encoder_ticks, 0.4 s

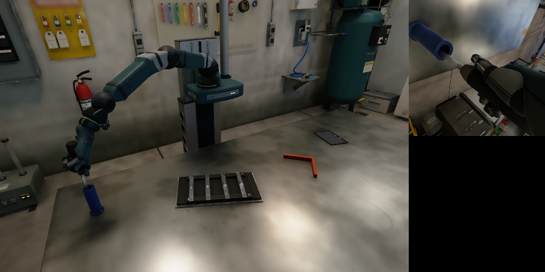R joints 57 67 45 16 -95, 487 -732 218, -15 -88 -45, 90 6 -42, 0, tips 66 97 78, 22 54 89, 5 42 77. Torso joints 645. Base. Camera 1212 -543 600, -81 35 -47, 42 91 -5
2701,2808,2558,2234,972,0,66,97,78,22,54,89,5,42,77,645,0,0,2048

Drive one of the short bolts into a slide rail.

2702,2774,2528,2300,971,0,64,95,80,22,49,83,6,41,69,645,0,0,2048
